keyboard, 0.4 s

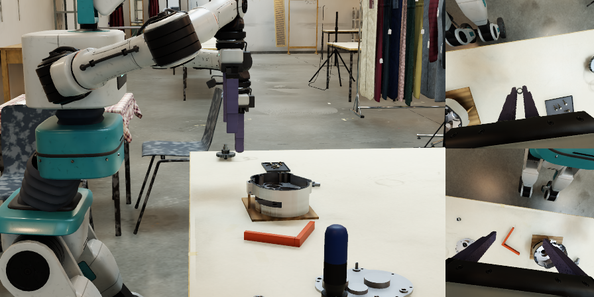R 16 250 1446, 0 100 0, -5 0 100, 128. L 48 412 1935, 0 100 1, -5 -1 100, 16. Base. Camera 519, 0 21 98, 100 1 0

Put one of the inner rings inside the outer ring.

L> d18 r26 s76 x7
